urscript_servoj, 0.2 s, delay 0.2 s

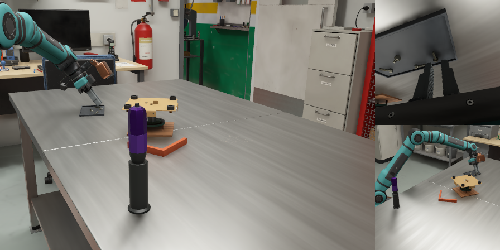R joints -58 32 78 -37 70 96, 646 701 28, 51 -24 -82, 42 91 0, 14. Base. Camera 198 -794 398, 49 82 -29, 86 -51 2
servoj([-1.0119, 0.5593, 1.3537, -0.6452, 1.2211, 1.6769])
rq_move(222)
set_base([0.000, 0.000, 0.0000])

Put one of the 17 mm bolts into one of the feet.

servoj([-1.0028, 0.5630, 1.2892, -0.5848, 1.3479, 1.7554])
set_base([0.000, 0.000, -0.0001])
